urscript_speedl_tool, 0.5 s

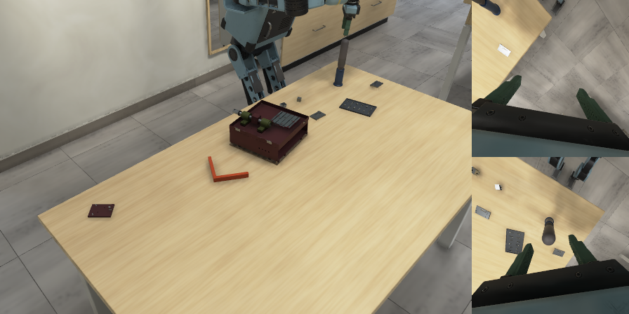R 510 722 1873, -4 100 2, 10 -2 99, 70. L 770 626 2131, 0 100 0, 27 0 96, 110. Base. Camera 1768, 0 62 78, 100 0 0

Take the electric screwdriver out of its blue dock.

speedl(in_tool([0.000, 0.000, 0.000, 0.00, 0.00, 0.00]), a=5) # right
rq_move(92) # right
speedl(in_tool([0.000, 0.000, 0.000, 0.00, 0.00, 0.00]), a=5) # left
rq_move(0) # left
set_base([-0.006, 0.050, 0.000])
